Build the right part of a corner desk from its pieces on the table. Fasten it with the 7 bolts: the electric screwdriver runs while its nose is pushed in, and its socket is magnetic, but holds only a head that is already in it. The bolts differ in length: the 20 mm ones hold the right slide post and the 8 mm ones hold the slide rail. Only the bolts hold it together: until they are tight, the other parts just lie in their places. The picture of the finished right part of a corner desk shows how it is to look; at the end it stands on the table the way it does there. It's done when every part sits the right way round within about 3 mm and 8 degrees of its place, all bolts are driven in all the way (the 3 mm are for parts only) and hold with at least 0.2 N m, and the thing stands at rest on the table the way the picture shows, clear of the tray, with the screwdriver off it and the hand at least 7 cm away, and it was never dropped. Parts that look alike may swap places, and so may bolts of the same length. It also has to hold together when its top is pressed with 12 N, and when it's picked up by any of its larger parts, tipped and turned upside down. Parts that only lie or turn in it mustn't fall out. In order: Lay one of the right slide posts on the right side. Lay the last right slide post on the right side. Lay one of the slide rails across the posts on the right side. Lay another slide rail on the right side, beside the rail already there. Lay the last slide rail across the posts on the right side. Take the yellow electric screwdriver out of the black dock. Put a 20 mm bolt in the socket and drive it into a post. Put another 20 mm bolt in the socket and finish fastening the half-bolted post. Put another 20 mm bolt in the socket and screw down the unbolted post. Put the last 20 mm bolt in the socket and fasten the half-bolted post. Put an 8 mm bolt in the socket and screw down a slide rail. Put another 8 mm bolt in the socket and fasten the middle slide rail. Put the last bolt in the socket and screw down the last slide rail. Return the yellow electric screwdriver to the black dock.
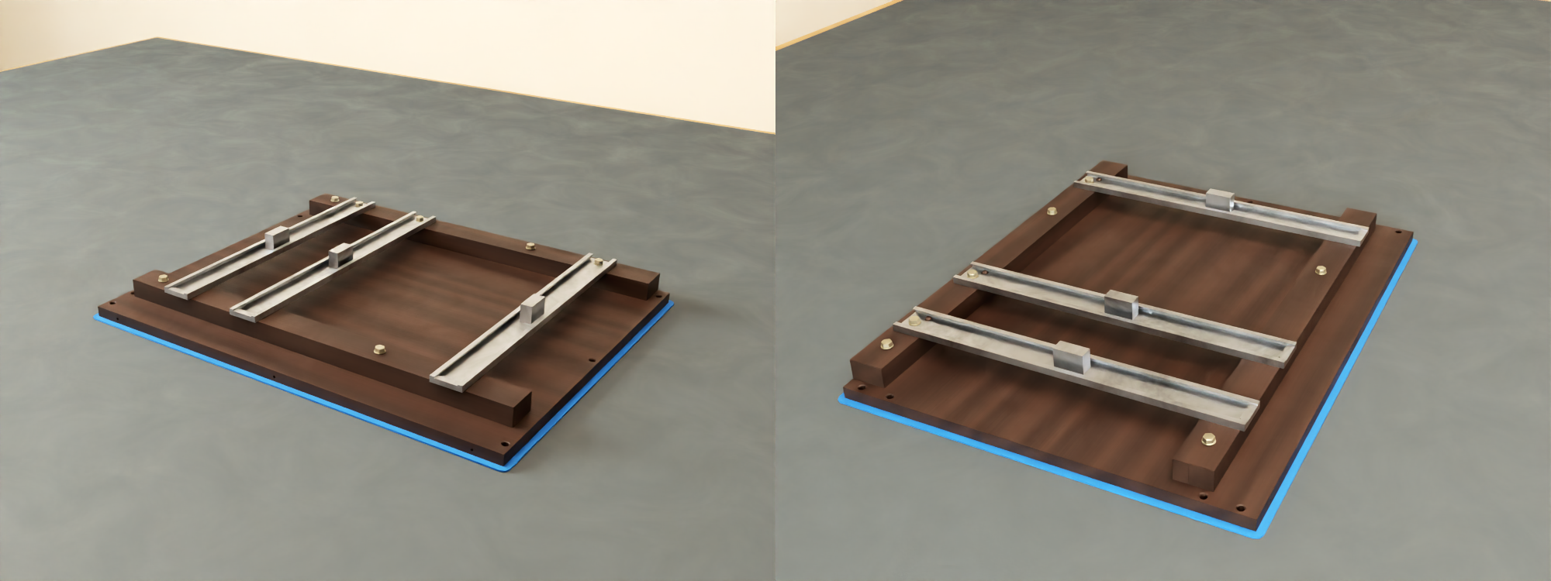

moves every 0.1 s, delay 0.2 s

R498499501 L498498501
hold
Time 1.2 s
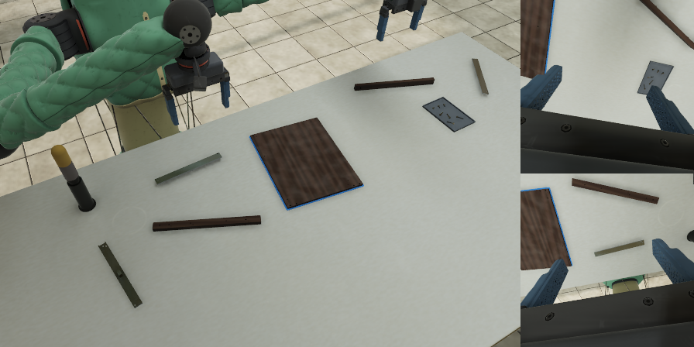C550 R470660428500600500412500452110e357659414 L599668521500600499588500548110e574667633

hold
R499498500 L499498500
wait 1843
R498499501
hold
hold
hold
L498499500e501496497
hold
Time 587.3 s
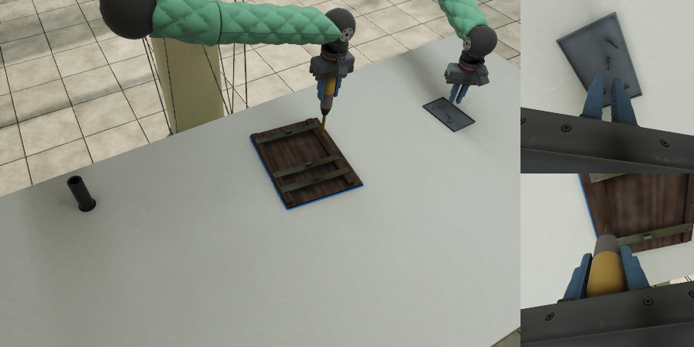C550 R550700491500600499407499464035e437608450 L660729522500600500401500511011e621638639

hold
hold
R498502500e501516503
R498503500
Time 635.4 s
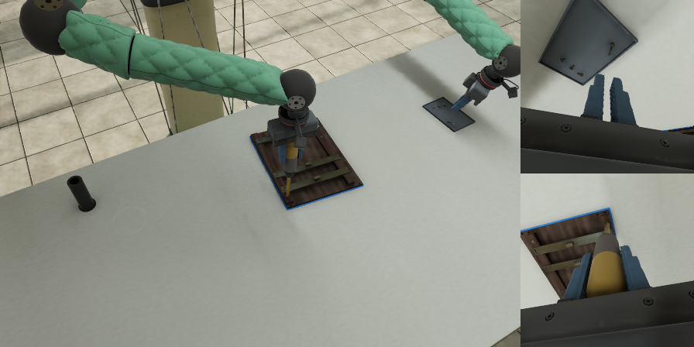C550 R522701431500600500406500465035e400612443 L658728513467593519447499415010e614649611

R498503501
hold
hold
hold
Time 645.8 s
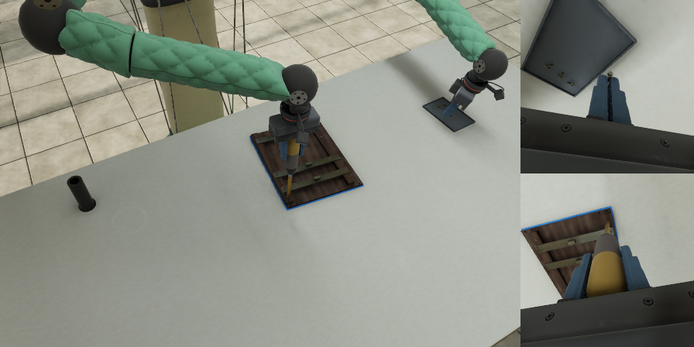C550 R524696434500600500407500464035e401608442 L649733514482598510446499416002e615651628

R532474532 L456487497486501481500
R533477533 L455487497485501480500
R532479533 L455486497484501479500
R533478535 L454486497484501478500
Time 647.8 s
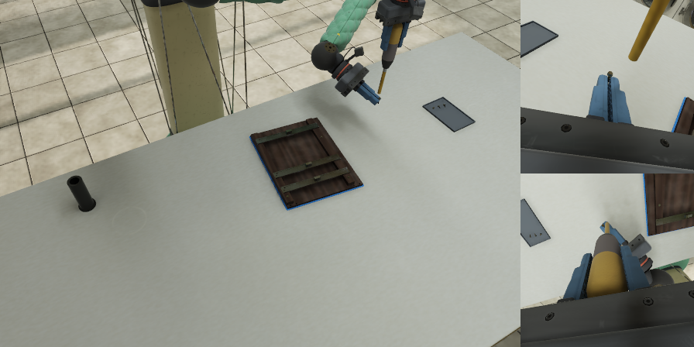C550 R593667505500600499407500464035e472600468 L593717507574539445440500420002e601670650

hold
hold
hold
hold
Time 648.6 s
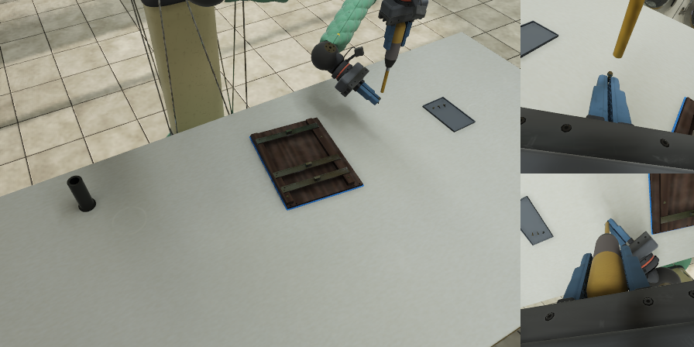C550 R594668506501600499407500464035e473600469 L593717507574539445440500420002e601670650

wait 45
R498500501
R498505502
R497509502
R498509502
R498506502
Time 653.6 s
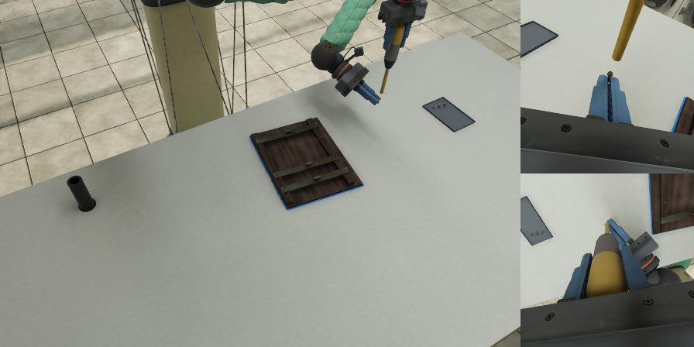C550 R593670506501600499407500464035e472602469 L593717507574539445440500420002e601670650

hold
hold
hold
hold
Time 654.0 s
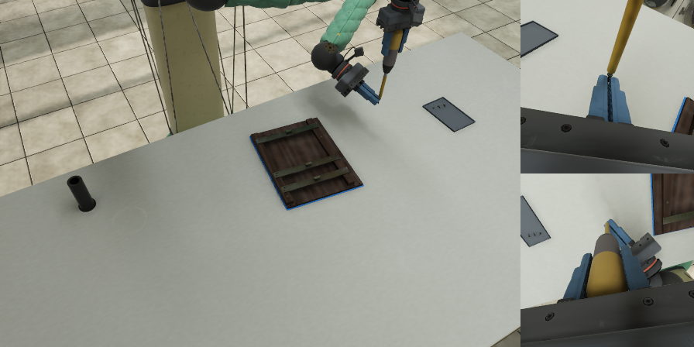C550 R593673506501600499407500464035e472603469 L593717507574539445440500420002e601670650

hold
L498498500
hold
hold
L499498501
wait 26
R498498501
R498499500
R498499500
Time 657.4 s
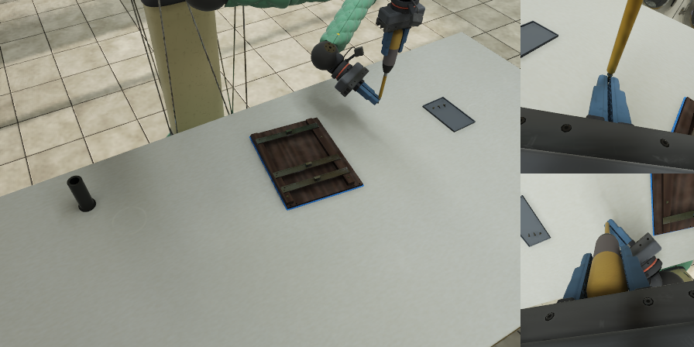C550 R593673506501600499407500464035e472603469 L593717507574539445440500420002e601670650

R498499501
R498499501
R498500501
R498500500
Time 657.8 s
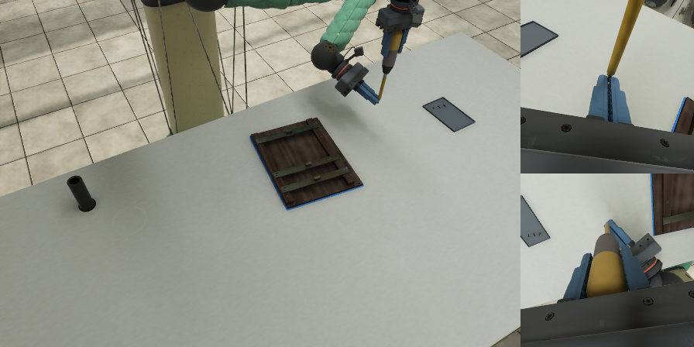C550 R593674506501600499407500464035e472603469 L593717507574539445440500420002e601670650

R499500500
R499501501
R499501502500500500500 L499497500499500498500
R498501501 L499496500496500494500
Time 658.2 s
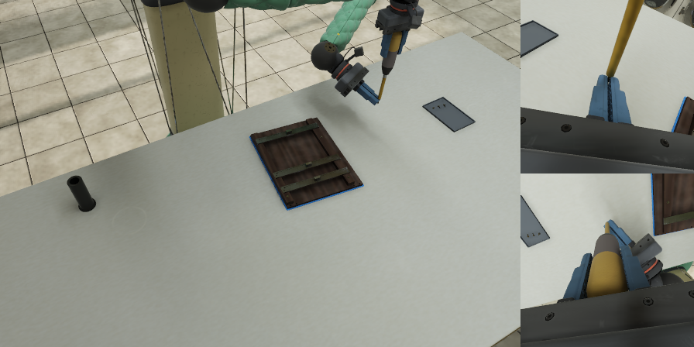C550 R593675506500600500407500464035e473604469 L593717507574540445440500420002e601670650

R497501501 L499496500493500491500
R497501501 L499497499492500489508
R498501500 L500497499491500488500
R499502500 L500497500491500488500
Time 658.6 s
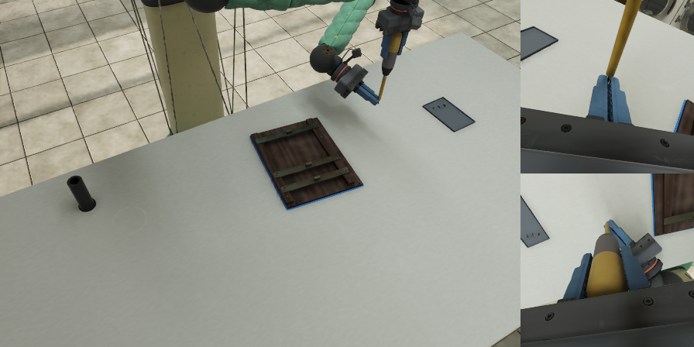C550 R593675506501600499407500464035e472604469 L593718507577530443440500420002e599672650

L501497500491500489500e496507494
R499502502 L500496500491500489500
R498501502 L500497500492500489500
R497500501 L499497500495500493500
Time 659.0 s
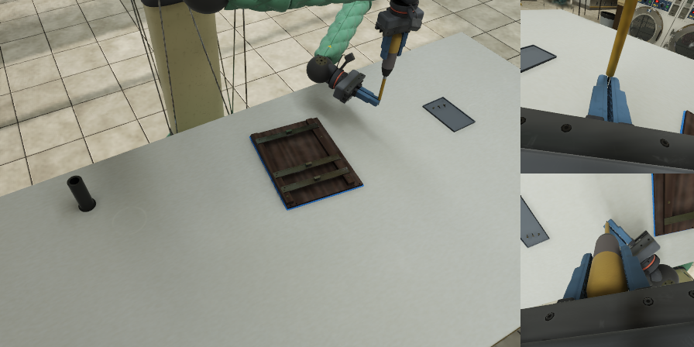C550 R593676506501600500407501464035e473605469 L594718506580510441440500420002e597675649

L499497500498500497500
R497499500
R498498500
R498497501
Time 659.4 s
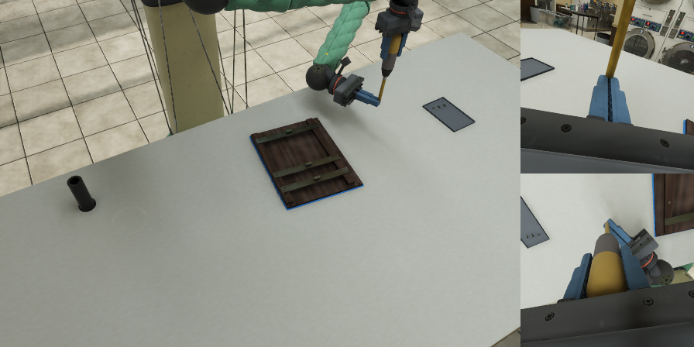C550 R593676506501600499407501464035e472605469 L594718506580501440440500420002e596676648

hold
R498497501
hold
hold
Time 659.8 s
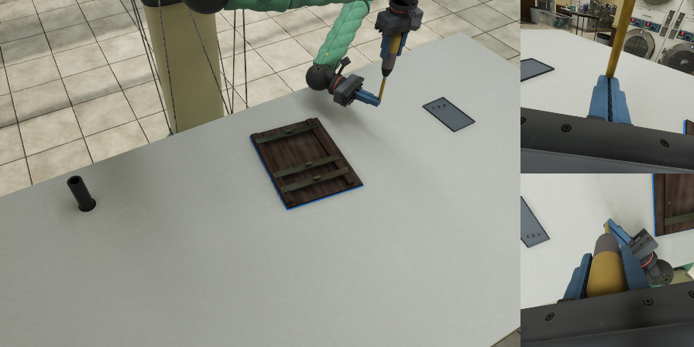C550 R593676506501600499407501464035e472604469 L594717506580500440440500420002e596676648

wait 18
L499498500500500500514
L499498500500500500511
hold
hold
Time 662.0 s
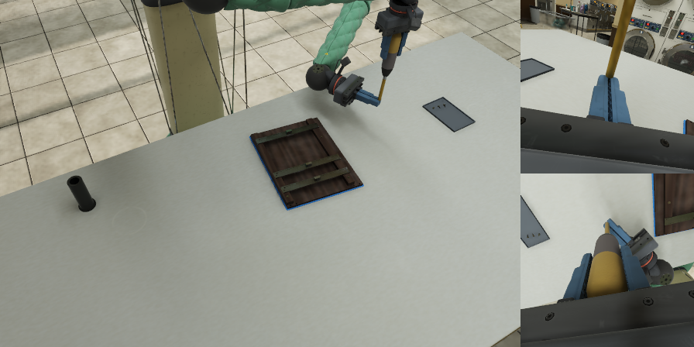C550 R593676506501600499407501464035e472604469 L594717506580500440440500420014e596676648

R499497501
hold
hold
hold
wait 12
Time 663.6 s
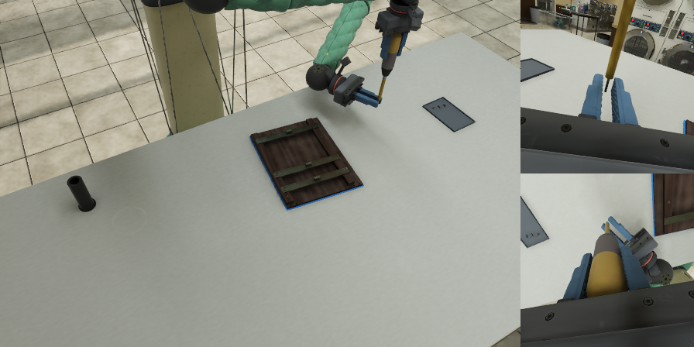C550 R593676506500600500407500464035e472604469 L594717506580500440440500420013e596676648

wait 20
L497498502
L494498504
R496495500 L493497507
R490490497 L493493512
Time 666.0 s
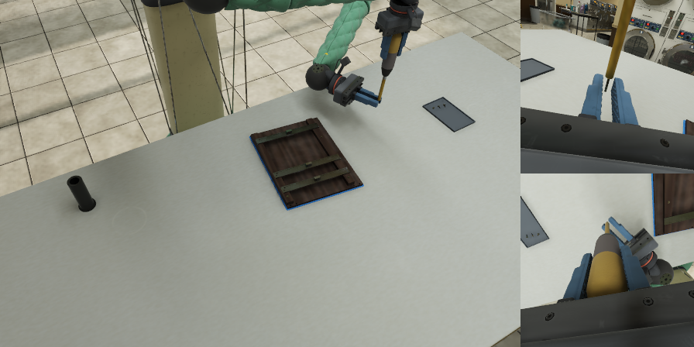C550 R593676506500600500407500464035e472604469 L594717506580500440440500420013e596676648

R481486493 L498491517499499503500
R469486489 L510493518495499513500
R458490486 L521495515491498524503
R451495483 L528498513490496530500e514479519
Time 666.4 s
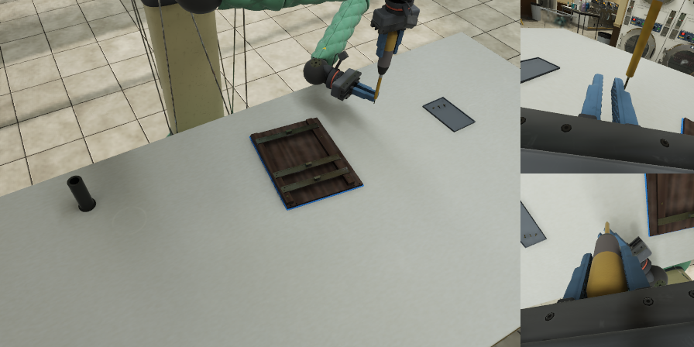C550 R586672504501600499407500464035e466602464 L594715513580505441441493419013e598673654

R449498482 L529500511489495531495
R450500481 L530501510489493531500
R451502481 L530502510490491531494
R450504482 L530502510491489531500
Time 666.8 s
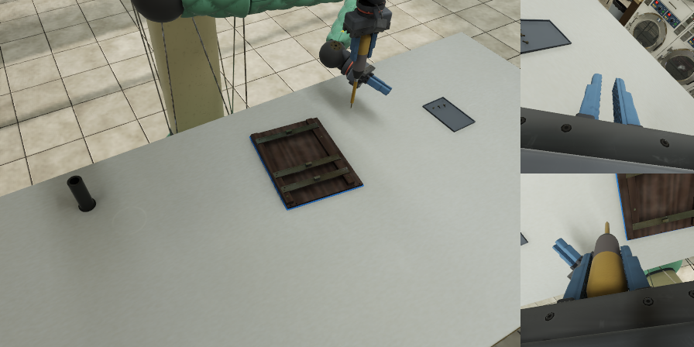C550 R565672496501600499407501464035e446601453 L607716517576532444459456420011e603664664

R449506481 L531502510492487531500
R450507482e458501487 L530503510493485530500
R451508483 L530502509493483529500
R451509482500500501500 L529502508494482528500
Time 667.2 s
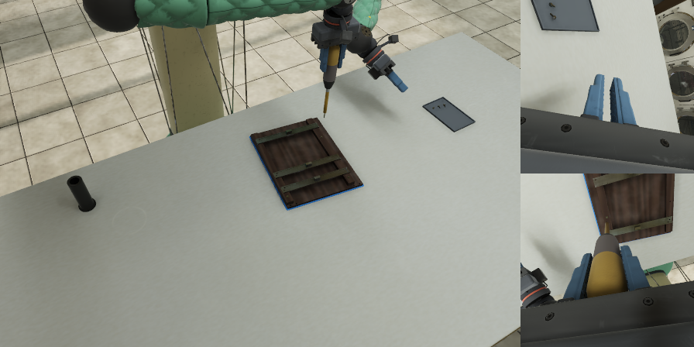C550 R544675487501600500407501464035e426602446 L620717522566558451500435424010e607657669

R452510482 L529503508496481527500
R452513482 L529503509497479527500e504495491
R455515484 L527503508498478526500
R457517484 L527504508499476524500
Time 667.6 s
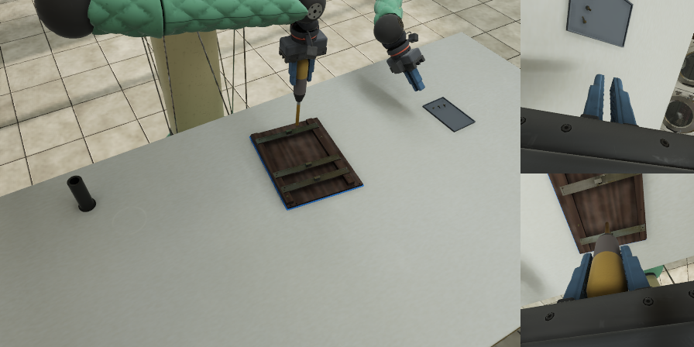C550 R524680479500600500407500464035e406603442 L633719525550578463547439436010e609653670

R460518485 L527506507500475524500
R469518488 L528504506502474523500
R479516493 L527504506504474522500
R488514497 L526506507505473520500
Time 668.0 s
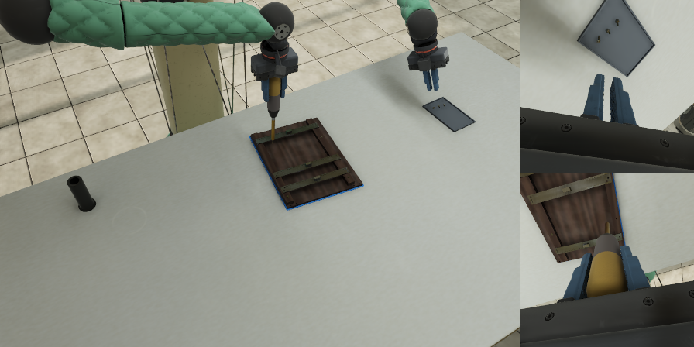C550 R508689473500600500407500464035e389606441 L645722528530593477584463461010e609654665

R494509499 L526506508506473518500
R497503501 L523506507507473517500
R498499501 L518507505508477514500
L511508504506485508500
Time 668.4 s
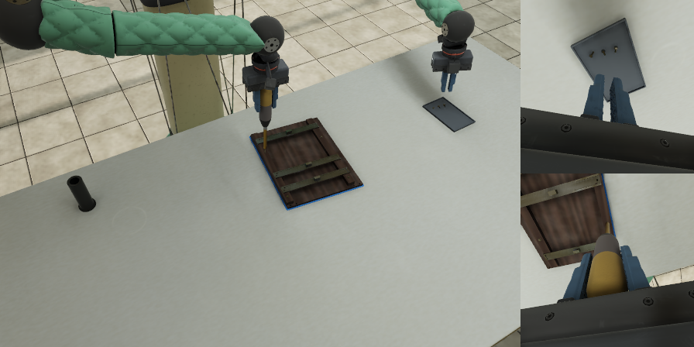C550 R506694472500600500407500464035e387608442 L657725530508599493600492497010e608660653

L505507502504492504500
L501503502
L499499501500499500500
L499498501
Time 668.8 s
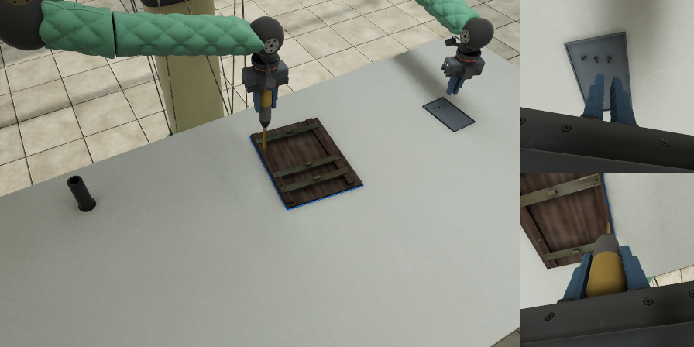C550 R505694472500600500407500464035e387608442 L660729531499600500599501512010e608662647

hold
hold
hold
hold
hold
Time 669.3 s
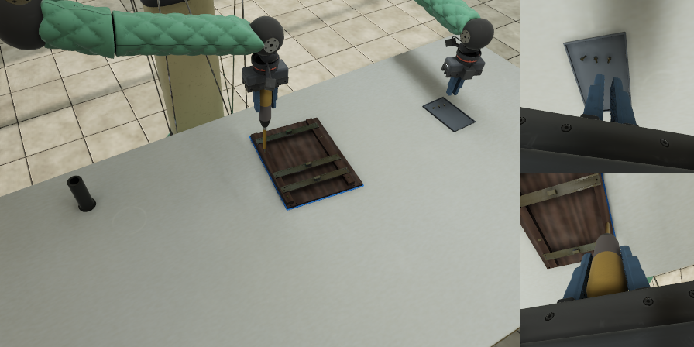C550 R506694472500600500407500464035e387608442 L660729531500600499599500512010e608662647

hold
hold
hold
hold
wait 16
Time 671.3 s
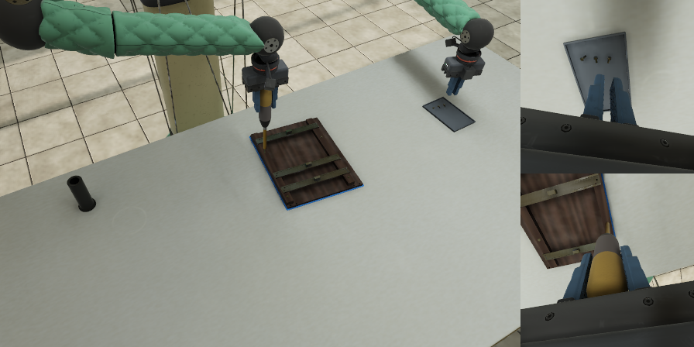C550 R505694472500600500407500464035e387608442 L660729531500600499599500512010e608662647

hold
hold
hold
hold
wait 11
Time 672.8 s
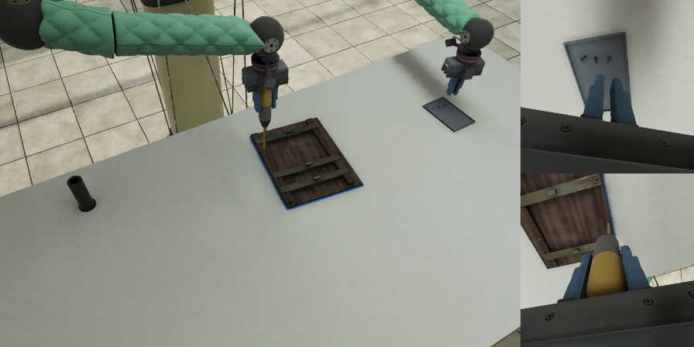C550 R505694472500600500407500464035e387608442 L660729531500600499599500512010e608662647

hold
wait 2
R498498502
R498501505
R498502505
